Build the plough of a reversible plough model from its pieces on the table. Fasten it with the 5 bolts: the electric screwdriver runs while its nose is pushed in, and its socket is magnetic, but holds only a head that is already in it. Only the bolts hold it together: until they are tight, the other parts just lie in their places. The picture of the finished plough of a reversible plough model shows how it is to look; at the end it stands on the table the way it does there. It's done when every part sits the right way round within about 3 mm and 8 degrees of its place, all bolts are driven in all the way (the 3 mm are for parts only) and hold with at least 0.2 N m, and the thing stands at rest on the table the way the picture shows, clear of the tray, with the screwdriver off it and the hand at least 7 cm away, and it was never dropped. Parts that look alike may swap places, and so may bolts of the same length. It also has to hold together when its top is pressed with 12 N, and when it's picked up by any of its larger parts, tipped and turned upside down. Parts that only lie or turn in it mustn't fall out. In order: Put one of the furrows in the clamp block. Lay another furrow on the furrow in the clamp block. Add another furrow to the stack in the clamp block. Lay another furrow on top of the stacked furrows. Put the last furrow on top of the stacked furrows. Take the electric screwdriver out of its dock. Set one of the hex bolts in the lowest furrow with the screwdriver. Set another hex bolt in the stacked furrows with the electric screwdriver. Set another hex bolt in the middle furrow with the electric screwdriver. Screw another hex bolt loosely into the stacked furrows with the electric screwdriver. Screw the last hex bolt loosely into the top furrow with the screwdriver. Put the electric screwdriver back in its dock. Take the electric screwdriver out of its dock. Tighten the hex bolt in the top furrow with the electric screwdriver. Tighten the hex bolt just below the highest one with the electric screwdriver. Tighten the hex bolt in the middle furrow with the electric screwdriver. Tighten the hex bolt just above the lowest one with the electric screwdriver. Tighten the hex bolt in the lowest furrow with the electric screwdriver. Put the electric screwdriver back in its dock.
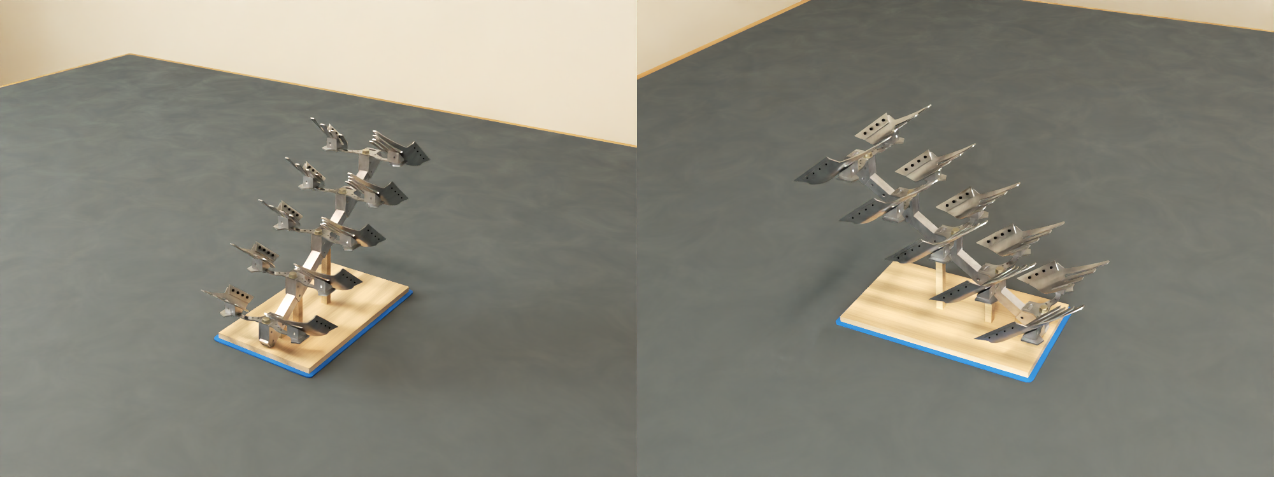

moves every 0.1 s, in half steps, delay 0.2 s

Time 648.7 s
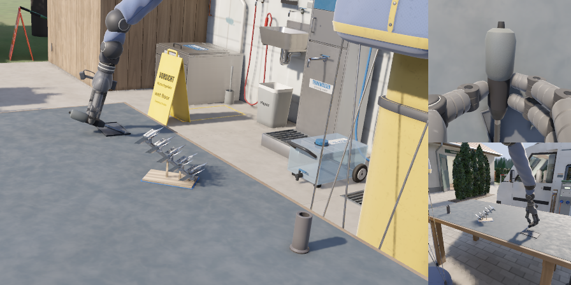C519 R404650732476597496485501599024t500475676i515522677m485522677e498491772

hold
hold
R502494499
hold
hold
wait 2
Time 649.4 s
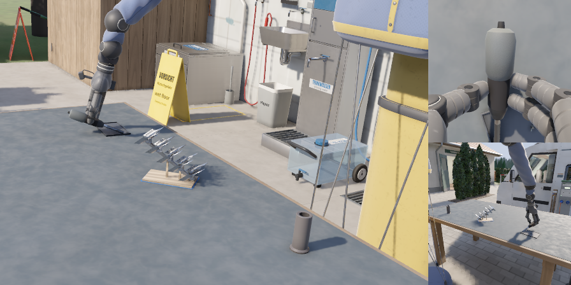C519 R404650732476597496485501599024t500475676i515522677m485522677e498491772

hold
hold
hold
hold
hold
hold
hold
hold
hold
Rm500487496
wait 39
Ri500483494
hold
hold
hold
hold
hold
hold
R503494501497498499500
R504494502492496498500
